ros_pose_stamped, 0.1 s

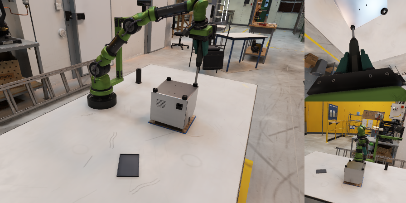R 509 144 356, 9 35 -93, -97 26 0, 33. Camera 752 -830 563, -40 80 -45, 88 47 5
pose: {position: {x: 0.5090, y: 0.1440, z: 0.3558}, orientation: {x: -0.599, y: 0.779, z: 0.113, w: 0.146}}
gripper: {position: 0.0334}

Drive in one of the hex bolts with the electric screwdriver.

pose: {position: {x: 0.5090, y: 0.1440, z: 0.3529}, orientation: {x: -0.599, y: 0.780, z: 0.113, w: 0.143}}
gripper: {position: 0.0005}
